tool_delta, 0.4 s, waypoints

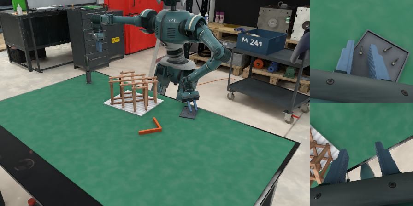R -394 520 1908, -1 100 0, -49 0 87, 46. L 245 788 1495, 16 58 -80, -99 13 -10, 24. Base. Camera 821, 0 44 90, 100 -1 0

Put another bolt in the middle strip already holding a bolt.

R500500500 L501500501500500500497 B500500500
